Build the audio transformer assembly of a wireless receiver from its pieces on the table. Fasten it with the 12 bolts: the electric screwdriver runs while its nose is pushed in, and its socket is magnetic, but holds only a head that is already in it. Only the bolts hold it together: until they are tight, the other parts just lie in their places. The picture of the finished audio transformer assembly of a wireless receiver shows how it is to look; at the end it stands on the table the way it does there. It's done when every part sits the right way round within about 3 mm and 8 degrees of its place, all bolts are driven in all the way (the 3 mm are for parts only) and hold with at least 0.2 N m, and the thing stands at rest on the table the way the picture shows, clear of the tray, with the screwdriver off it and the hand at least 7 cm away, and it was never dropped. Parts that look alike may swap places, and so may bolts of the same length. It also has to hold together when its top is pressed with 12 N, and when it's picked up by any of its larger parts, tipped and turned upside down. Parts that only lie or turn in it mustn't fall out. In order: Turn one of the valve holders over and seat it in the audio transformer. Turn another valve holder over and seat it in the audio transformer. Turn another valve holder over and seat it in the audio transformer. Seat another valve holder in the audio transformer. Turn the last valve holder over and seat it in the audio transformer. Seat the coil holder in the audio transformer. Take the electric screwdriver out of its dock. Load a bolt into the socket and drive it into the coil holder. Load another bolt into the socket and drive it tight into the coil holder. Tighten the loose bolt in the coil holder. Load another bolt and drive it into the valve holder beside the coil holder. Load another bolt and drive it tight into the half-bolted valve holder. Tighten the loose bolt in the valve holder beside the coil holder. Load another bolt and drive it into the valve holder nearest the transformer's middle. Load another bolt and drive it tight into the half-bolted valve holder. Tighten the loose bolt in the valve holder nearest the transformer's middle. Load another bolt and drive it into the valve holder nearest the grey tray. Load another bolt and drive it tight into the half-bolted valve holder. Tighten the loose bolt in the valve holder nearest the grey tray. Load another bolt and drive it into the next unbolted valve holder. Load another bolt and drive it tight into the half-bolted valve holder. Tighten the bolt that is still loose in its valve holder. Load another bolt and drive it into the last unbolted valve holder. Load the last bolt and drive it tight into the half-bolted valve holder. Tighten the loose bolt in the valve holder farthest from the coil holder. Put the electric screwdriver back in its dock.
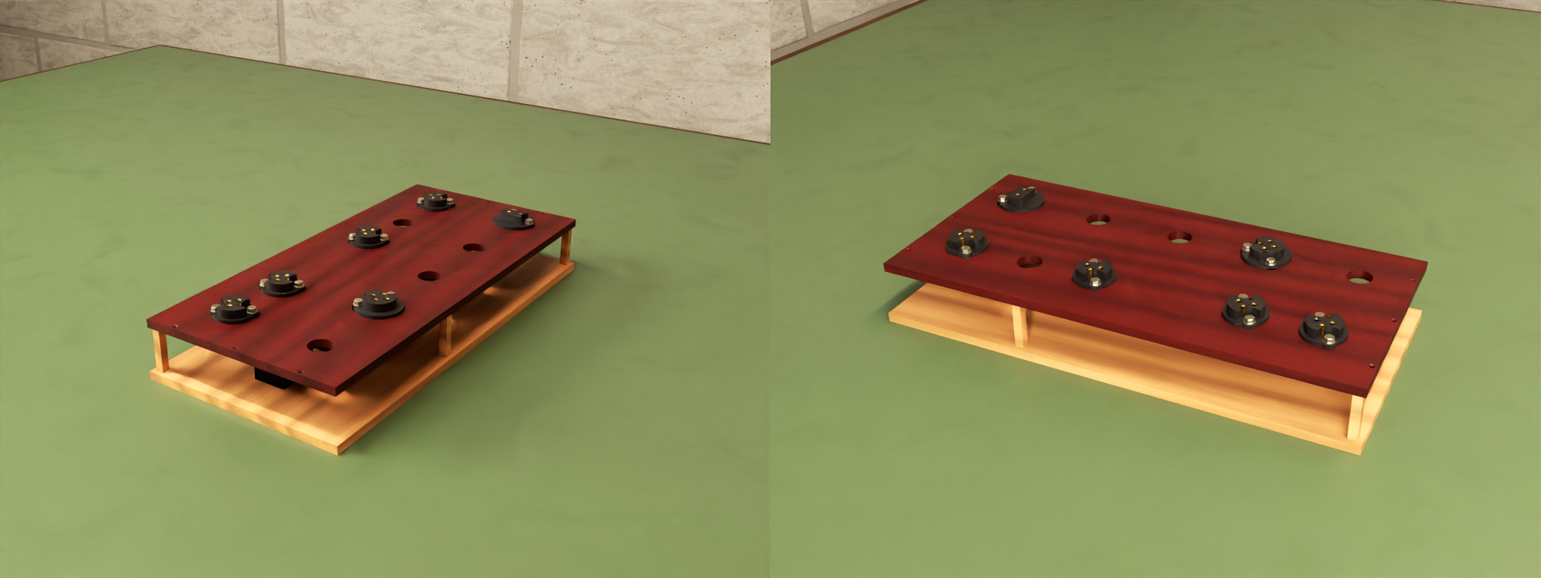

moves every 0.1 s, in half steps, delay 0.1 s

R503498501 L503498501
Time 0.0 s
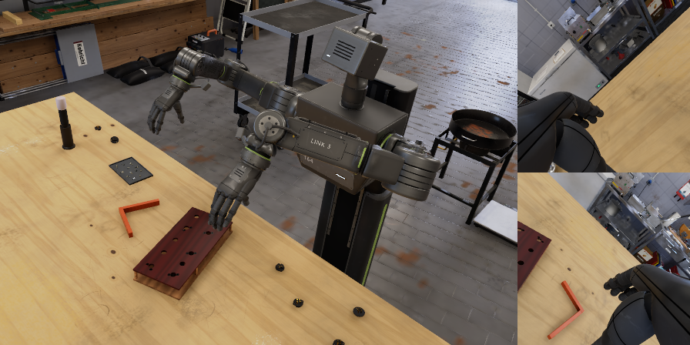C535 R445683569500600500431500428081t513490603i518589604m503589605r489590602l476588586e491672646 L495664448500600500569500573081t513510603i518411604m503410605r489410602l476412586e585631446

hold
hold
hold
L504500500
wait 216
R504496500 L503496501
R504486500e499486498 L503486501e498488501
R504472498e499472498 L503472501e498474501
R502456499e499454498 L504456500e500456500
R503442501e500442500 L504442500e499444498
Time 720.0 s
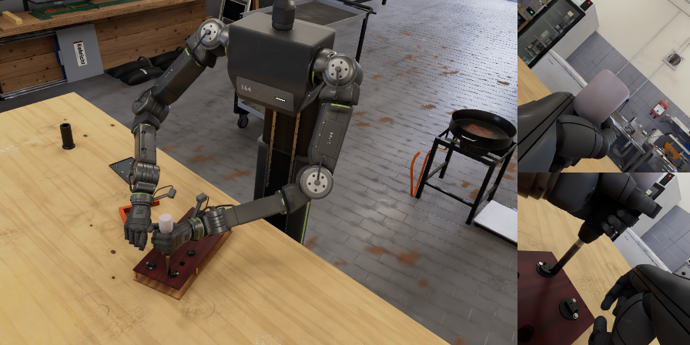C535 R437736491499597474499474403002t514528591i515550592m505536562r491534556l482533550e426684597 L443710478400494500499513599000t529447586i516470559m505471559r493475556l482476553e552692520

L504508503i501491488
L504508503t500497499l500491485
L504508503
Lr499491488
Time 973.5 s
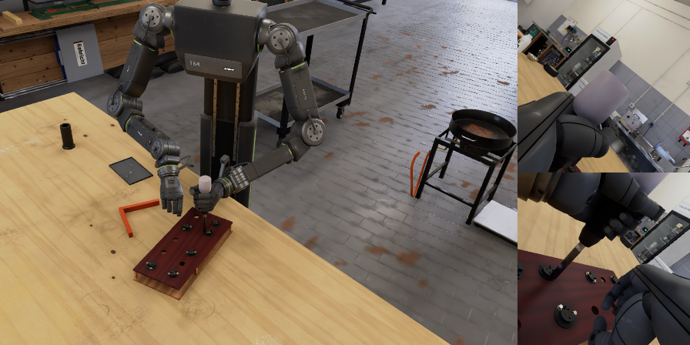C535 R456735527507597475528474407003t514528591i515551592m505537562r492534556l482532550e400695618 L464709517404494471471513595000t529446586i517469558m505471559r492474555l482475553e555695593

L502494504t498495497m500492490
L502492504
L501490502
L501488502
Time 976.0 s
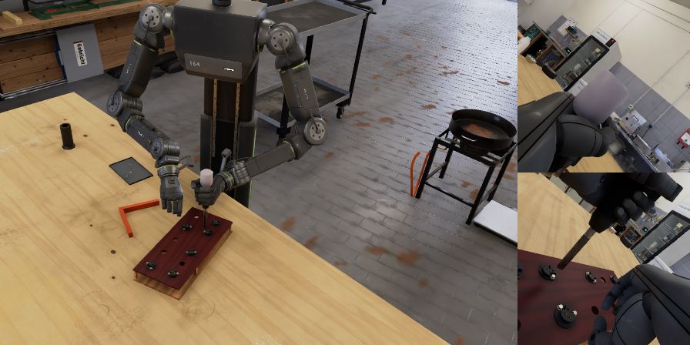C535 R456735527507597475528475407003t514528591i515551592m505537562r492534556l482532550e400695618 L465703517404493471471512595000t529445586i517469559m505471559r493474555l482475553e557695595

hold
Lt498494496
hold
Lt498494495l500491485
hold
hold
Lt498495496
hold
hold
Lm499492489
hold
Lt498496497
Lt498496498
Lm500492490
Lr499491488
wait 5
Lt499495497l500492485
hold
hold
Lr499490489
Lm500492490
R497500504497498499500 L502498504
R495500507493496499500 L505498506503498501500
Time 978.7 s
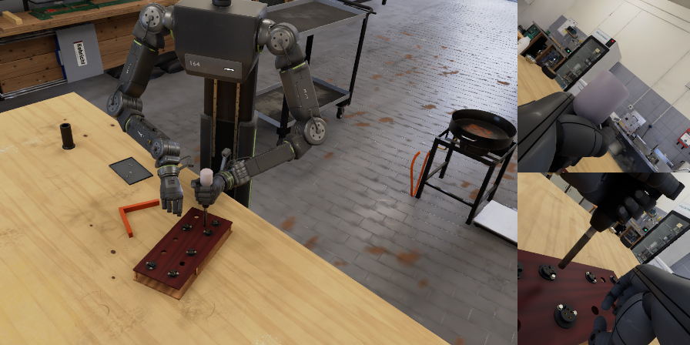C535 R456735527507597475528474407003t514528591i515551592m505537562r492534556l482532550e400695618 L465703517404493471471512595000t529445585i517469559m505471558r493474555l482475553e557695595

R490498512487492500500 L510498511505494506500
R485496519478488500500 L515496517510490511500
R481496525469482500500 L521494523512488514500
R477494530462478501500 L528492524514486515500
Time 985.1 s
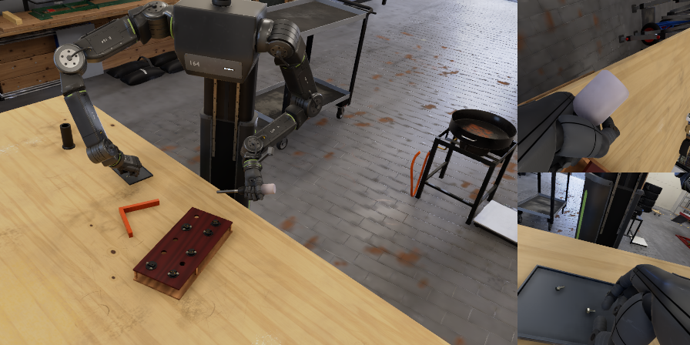C535 R403753602484593534590500543003t514528591i515551592m505537562r492534556l482532550e363654609 L513733551480489403460410519000t529447587i517469558m505471559r493474555l482475553e559694648

R505518518 Lt499497498
R502518508
R502516504t500501500i500499500
R501512502t500505500i500495500 Lt499497498
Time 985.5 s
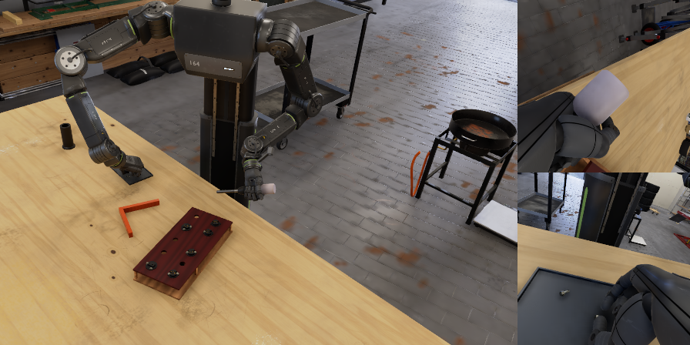C535 R404756606485593534591500541003t514528591i515551592m505537562r492534556l482532550e364656611 L513733551480489403460410519000t529446586i517469558m505471559r493474555l482475553e559694648

R503508501
Rt500504500i501495500 Lt499496498
Rt500503500i501495499
Rt499499500i500499500
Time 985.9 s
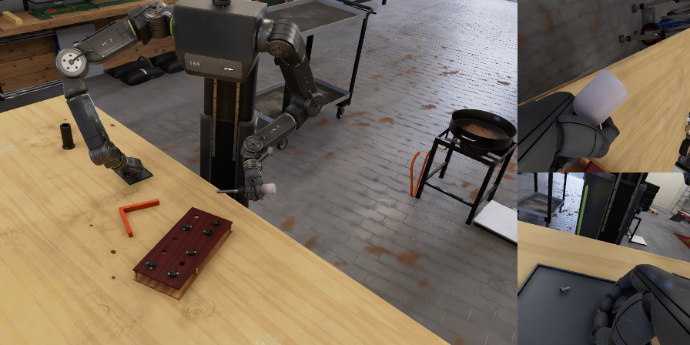C535 R404758606485593534591500541000t515533590i516546592m505537562r492534556l482532550e364657610 L513733551480489403460410519000t529446586i517469558m505471559r493474555l482475553e559694648

R501502502t500500499i500499499m500500499r500500498l500501499
Rm500500498
R501502502i500499500r500500498l500501498 Lt498496498
R499502503m500500498r500501498
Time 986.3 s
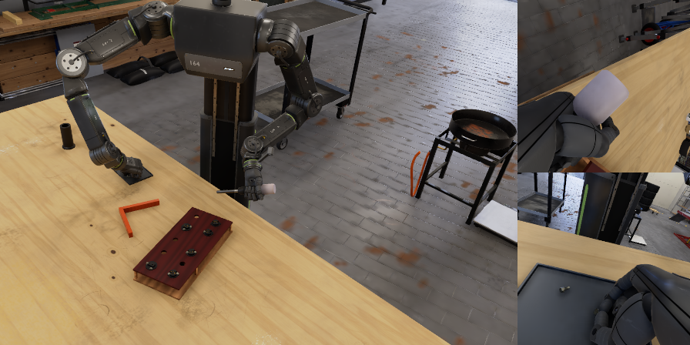C535 R404758606485593534591500541000t515533590i516544591m505537562r492534555l482533549e364658610 L513733551480489403460410519000t529446586i517469558m505471559r493474555l482475553e559694648

hold
R499500503 Lt498495497m500492490
R499494503m500500499
R499486503
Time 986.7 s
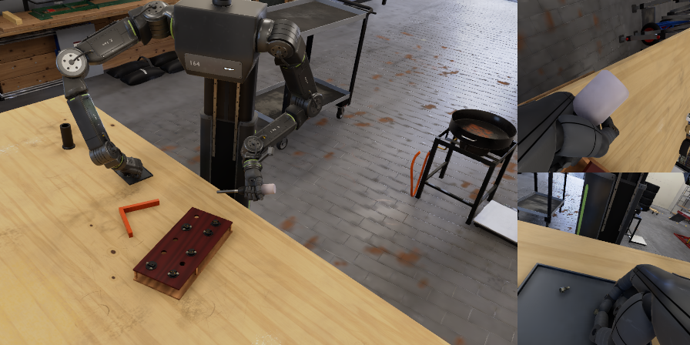C535 R404758606485593534591500541000t515533589i516544591m505537559r492535552l482534548e364658610 L513734551480489403460410519000t529446586i517469559m505471559r493474555l482475553e559694648

R499476503
R501472502 Ll501491484
R501470502e486486516 Lt499495496
R501476502
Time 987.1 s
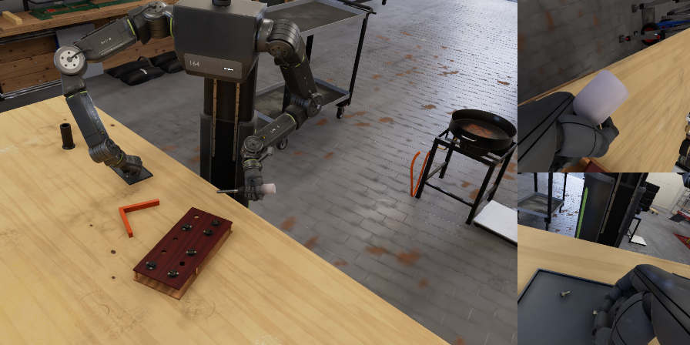C535 R404755606485593534591500541000t515533590i516544591m506537559r492535552l482534548e363655611 L513733551480489403460410519000t529446586i517469559m505471559r493474555l482475553e559694648

hold
hold
Lt498495497r499491488l500492485
hold
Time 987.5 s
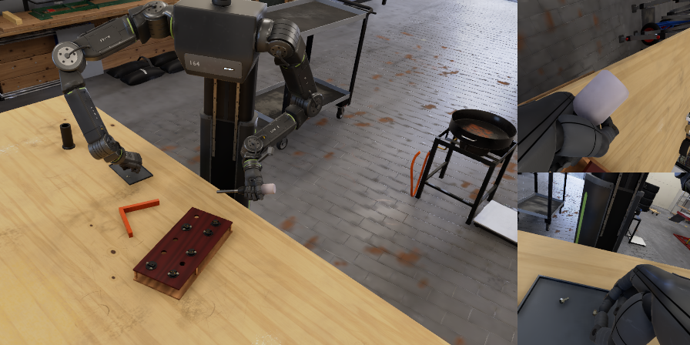C535 R404752606485593534591500541000t515533590i516544591m506537559r492535552l482534548e361654613 L513733551480489403460410519000t529445585i517469559m505471559r493474555l483475553e559694648

hold
hold
Ll499492485
hold
hold
Ll500492485
hold
hold
hold
Ri500499499 Lt498495498r499490489
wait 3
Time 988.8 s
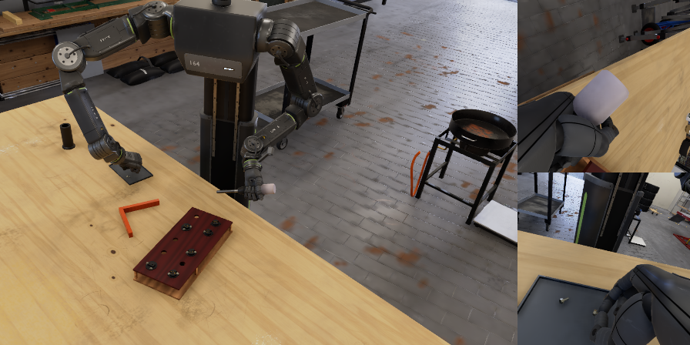C535 R404752606485593534591500541000t515533590i516544591m506537559r492535552l482534548e361654613 L513733551480489403460410519000t529445586i517469559m505471559r493474555l482475553e559694648

Lt498495496
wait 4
Lr498491489
hold
hold
R508498498496502497500 L499500503t499495497
R518498495495508496500r500500499l500500499 L497504504
R535496489492516488500 L496508505
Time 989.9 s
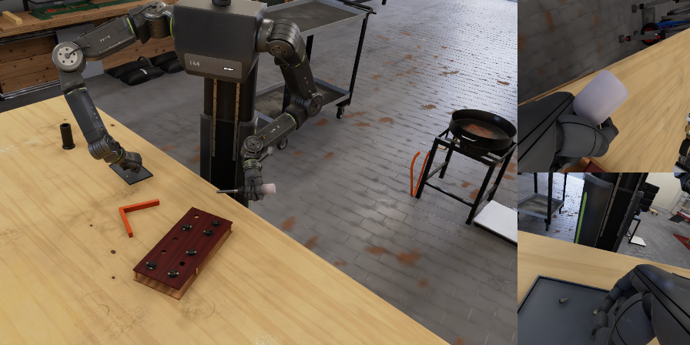C535 R404752606485593534591500541000t515533590i516544591m506537559r492535552l482534548e361654613 L513733551480489403460410519000t529445585i517469559m505471559r492475555l482475553e559694648

R552494482487522484500m500500499 L493512504
R563492479485528479500 L490514503
R570490478483532475500 L488518504r499490489
R572490474482536473500 L488522504
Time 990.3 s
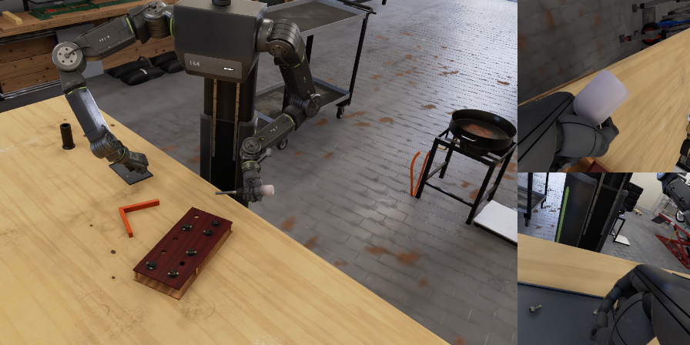C535 R412751603496595529595494531000t515533590i516544591m506537558r492534552l482534547e361655615 L512735551480489403460410519000t529445586i517469559m505471559r492475555l482475553e557695648

R574492473482538473500 L488522506
R573494471484540477500 L488520504
R571494472486542478500 L490516503m499492490
R567494472489542479500t500501500 L494514501t498495496
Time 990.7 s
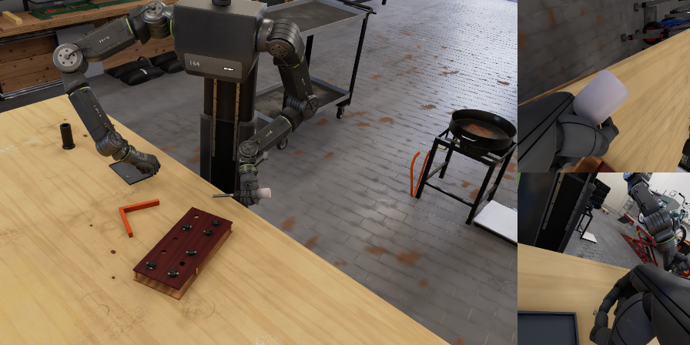C535 R424750598515597519598483511000t515533590i516544591m506537558r492534552l482534547e360658620 L510739552480489403460410519000t529445586i517469559m505471559r492474555l482475553e555696647

R563492474491544478500 L496510502
R561494475492544480500
R561494475492544480500 L499502503
R560494476494544480500 L497502504
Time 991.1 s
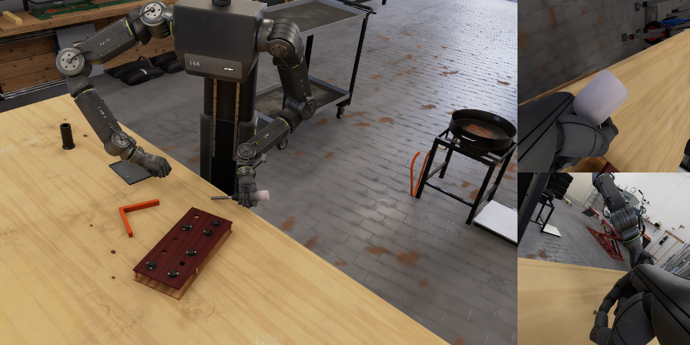C535 R435749593528595510596472492000t515533590i516544591m506537558r492534552l482534547e361663624 L509741552480489403460410519000t529445585i517469559m504471559r492474555l482475553e554697646

R560492476498546483500 L496502502m500492490
R553492477501546484500 L496502502t498496498
R548492475503548487500 Lr499490489
R544494477503548487500 L497500504
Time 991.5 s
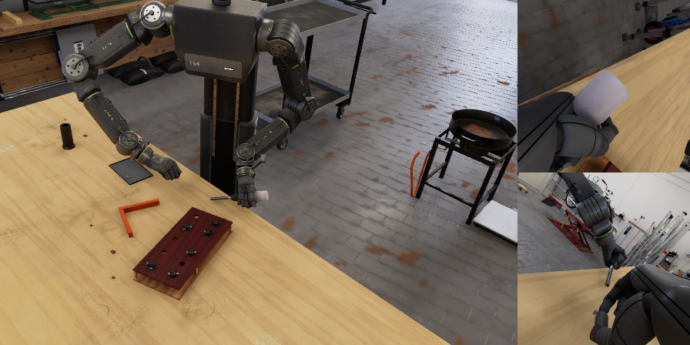C535 R446748588540591498586461466000t515533590i516544591m506537558r492534552l482534547e363670630 L508742552480489403460410519000t529445585i517469559m504471559r492474555l482475553e553697646

R544494475505548488500 L497500504
R542496476505546488500 L497502504
R542496476508546489500 L496502502
R536500479509546491500 L498502501
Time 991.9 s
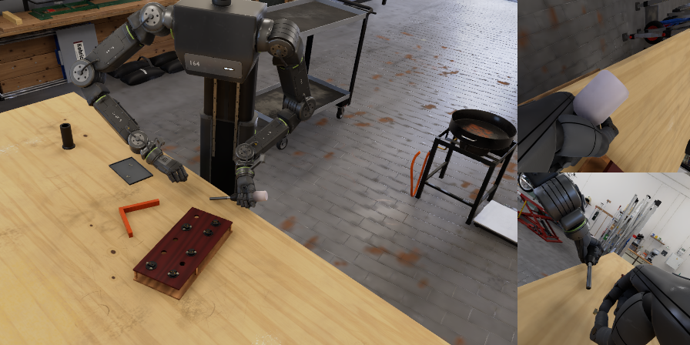C535 R453747583545589489570457443000t515533590i516544591m506537558r492534552l482534547e367678636 L508742552480489403460410519000t529445585i517469559m504471559r492474555l482475553e552697646

R533504481512546492500 L498502501
R531508482514546493500 L498502501
R529512483517546494500 L496502502t499496498
R528514484518546495500
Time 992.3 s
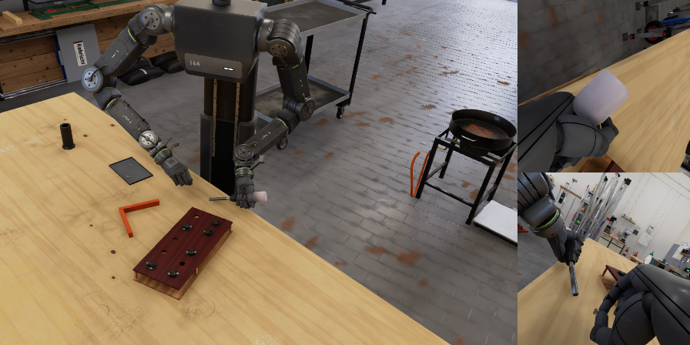C535 R458747580546587484553458427000t515533590i516544591m506537558r492534552l482534547e374686644 L507743552480489403460410519000t529445585i517469559m504471559r492474555l482475553e552698646

R525512483518546495500 L496502502
R524510485519544497500 L496502502t499496497m500492490
R524510490520544499500 L496502505
R523508493522542500500e550530515 L496502505
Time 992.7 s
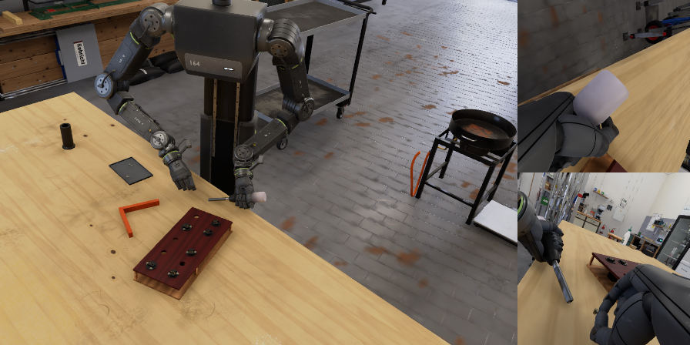C535 R463750576544588481528467410000t515533590i516544591m506537558r492534552l482534547e383693649 L506743552480489403460410519000t529445586i517469559m504471559r492474555l482475553e551698646

R521508496525542501500
R519506497527540500500
R520506499527540500500t500501500
R521506498527538500500 L498500501
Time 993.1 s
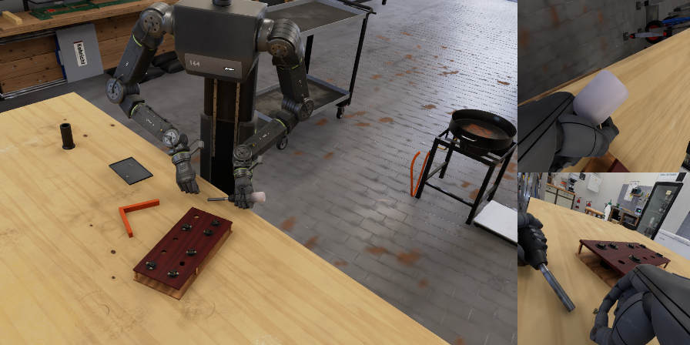C535 R466751575540590483507478403000t515533590i516543591m506537558r492534552l482534547e392697651 L506744552480489403460410519000t529445585i517469559m505471559r492474555l482475553e551698646

R521508498526536502500i500499500 L498502501
R517512498523530502500
R513518500519524502500 L499502503
R506520499 Ll501491485
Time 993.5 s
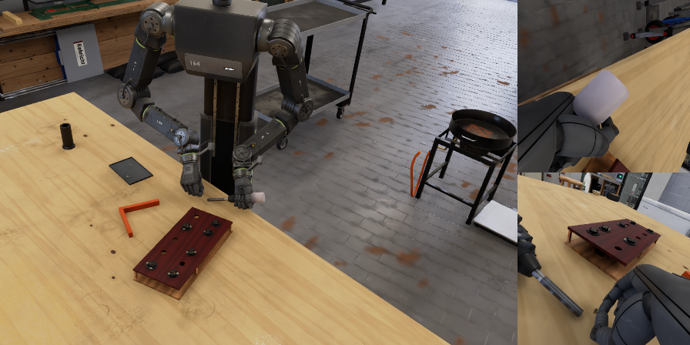C535 R470753575537592489484495401000t515534590i516543591m506537558r492534552l482534547e401701652 L506744552480489403460410519000t529445585i517469559m505471559r493474555l482475553e551698646

R504522498504508500500e514504493 L497502504
R500522500
R498520501i500499500 L497500504
R498516501
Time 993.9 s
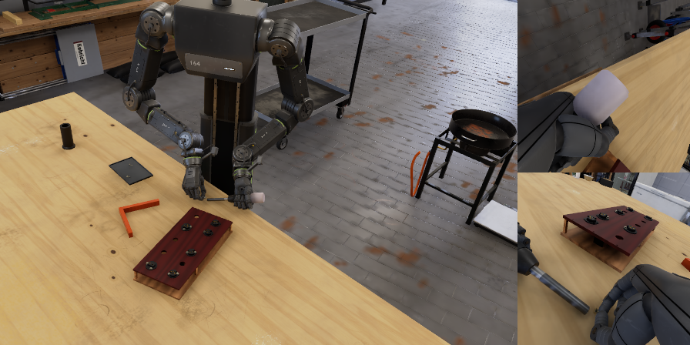C535 R471756574536593492477500403000t515534590i516543591m506537558r492534552l482534547e405702651 L505744553480489403461410518000t529445585i517469559m505471559r493474555l483475553e550698646

Lr499491488
Rt499502499 Ll500492485
hold
Rt500502500 Ll499492485
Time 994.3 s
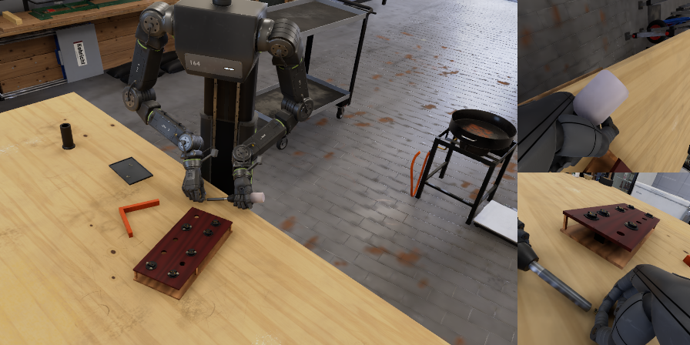C535 R471758574536593491477500403000t515534590i516543591m506537558r492534552l482534547e405702651 L505744553480489403461410518000t529445585i517469559m505471559r493475555l483475553e550698646

hold
hold
hold
R498504501
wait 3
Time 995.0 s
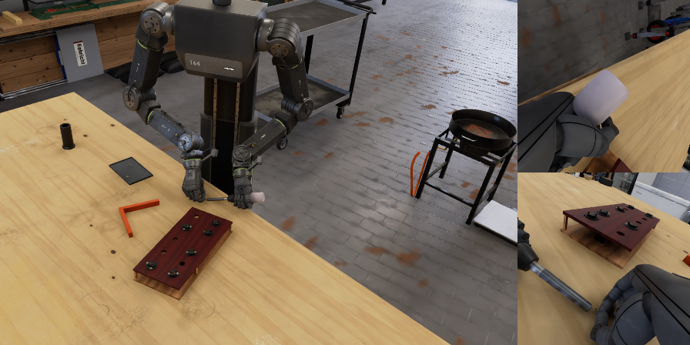C535 R471758574537593491477500403000t515534590i516543591m506537558r492534552l482534547e405702651 L505744553480489403461410518000t529445585i517469559m505471559r493475555l482475553e550698646

Lt499496498
hold
hold
Lr499490489
Lt499496497
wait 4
Rt500503499i501497499r500500499 L497498499
Rt500504498i501497498m500500498r500501498l500500499 L495498498
Rl500501498 L492498497
Rm500500498r500501498 L490500498
Ri500497499m500501498 L488500499
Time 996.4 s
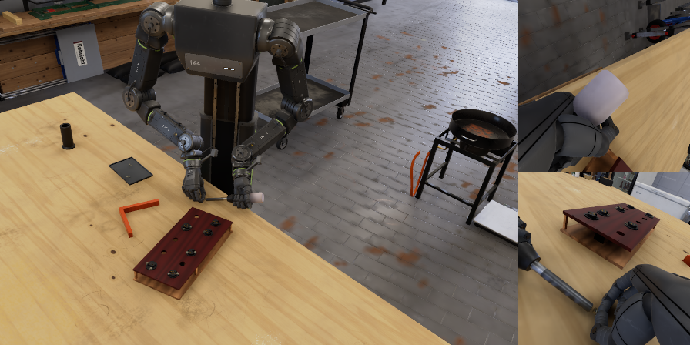C535 R471758574536593491477500403000t515534590i517543591m506537556r492535550l482534546e405702651 L505744553480489403461410518000t530445585i517469559m505471559r493474555l482475553e550698646

Rr500500499l500500499 L490500503
L490500503
L488500504r498491489
L486500503
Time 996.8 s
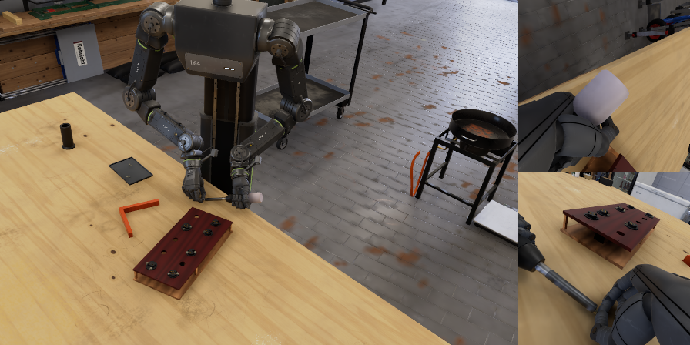C535 R471758574536593491477500403000t515534590i516543591m506538554r492535549l482535544e405702651 L503744553480489403461410518000t530445585i517469559m505471559r493474555l482475553e549699646

L486500503
L486500503
hold
L492500502
